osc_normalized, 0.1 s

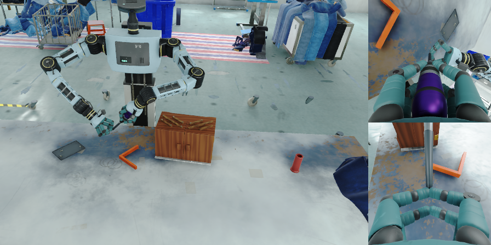R 434 -87 836, 20 74 -64, 97 -26 0, 0, tips 19 -5 108, 19 4 108, -19 5 109, -19 -5 109. L 452 -4 953, -18 -62 -77, 2 -78 62, 8, tips 18 12 130, 19 -12 130, -19 -6 129, -19 4 129. Base. Camera 1777 289 1832, -83 2 -56, -1 100 5

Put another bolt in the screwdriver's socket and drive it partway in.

[0.001, -0.006, 0.000, 0.000, 0.000, 0.000, 1.00, 0.000, 0.000, 0.000, 0.000, 0.006, 0.000, 0.000, 0.007, 0.000, 0.000, -0.007, 0.000, 0.000, 0.000, 0.000, 0.000, 0.000, 0.000, 1.00, 0.000, 0.000, 0.000, 0.000, 0.000, 0.000, 0.000, 0.000, 0.000, 0.000, 0.000, 0.000, 0.000, 0.000, 0.000]
